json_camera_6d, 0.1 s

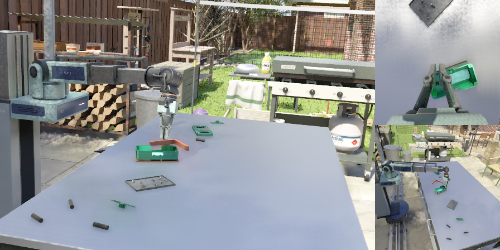R -88 41 1734, -11 99 -10, -98 -9 17, 6. Base. Camera 555, 5 -97 -23
{"arm": {"position": [-0.088, 0.041, 1.734], "rotation": [-0.163, -0.119, -0.979, -0.981, -0.089, 0.174], "gripper": 0.006}, "base": [0.000, 0.000, 0.000]}

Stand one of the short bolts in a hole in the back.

{"arm": {"position": [-0.067, 0.009, 1.793], "rotation": [-0.054, -0.207, -0.977, -0.995, -0.073, 0.071], "gripper": 0.000}, "base": [0.000, 0.000, 0.000]}
